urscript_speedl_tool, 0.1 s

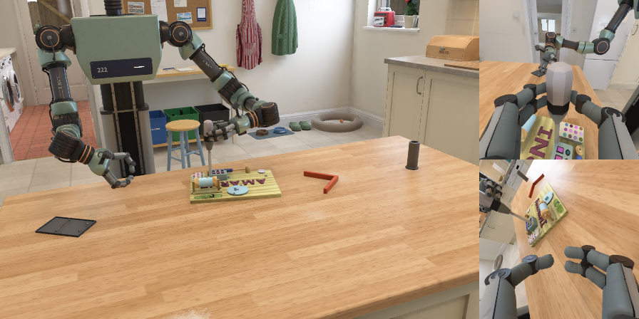R -368 511 1294, 77 57 27, -20 63 -76, 14, tips 0 -16 129, 12 15 131, -12 15 131. L -121 422 1447, -92 19 -33, -34 0 94, 27, tips 0 22 144, 12 -23 146, -12 -22 146. Base. Camera 617, -1 34 94, 100 4 0

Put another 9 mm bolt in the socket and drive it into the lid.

speedl(in_tool([0.000, 0.000, 0.000, 0.00, 0.00, 0.00]), a=5) # right
rq_move(227) # right
set_thumb([0.000, 0.000, 0.000]) # right
set_index([0.000, 0.000, 0.000]) # right
set_middle([0.000, 0.000, 0.000]) # right
speedl(in_tool([0.000, 0.000, 0.000, 0.00, 0.00, 0.00]), a=5) # left
rq_move(230) # left
set_thumb([0.000, 0.000, 0.000]) # left
set_index([0.000, 0.000, 0.000]) # left
set_middle([0.000, 0.000, 0.000]) # left
set_base([0.000, 0.000, 0.00])
